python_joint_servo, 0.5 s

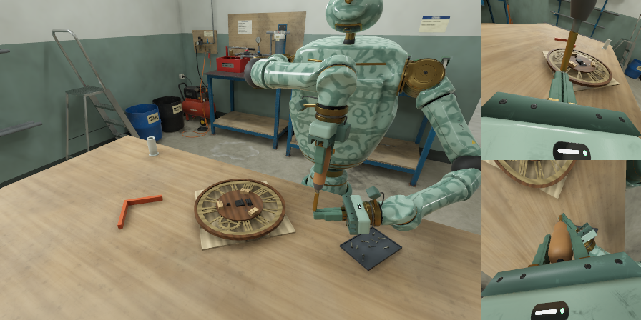R joints 105 -3 -87 63 133 -117 24, 529 58 261, 0 0 -100, -99 15 0, 35. L joints 38 39 -52 91 -58 35 -98, 526 68 100, 35 -92 -16, -94 -35 0, 2. Torso joints 288. Base. Camera 1099 160 578, -75 -45 -49, -51 86 -1
right.servo_j([1.838, -0.061, -1.510, 1.091, 2.322, -2.040, 0.420])
right.gripper.move(0.035)
left.servo_j([0.669, 0.684, -0.910, 1.586, -1.006, 0.618, -1.718])
left.gripper.move(0.002)
torso.move(0.288)
base.move(0.000, 0.000, 0.000)

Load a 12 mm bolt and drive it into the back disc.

right.servo_j([1.843, -0.062, -1.509, 1.090, 2.328, -2.044, 0.423])
right.gripper.move(0.024)
left.servo_j([0.669, 0.685, -0.910, 1.587, -1.006, 0.616, -1.716])
left.gripper.move(0.000)
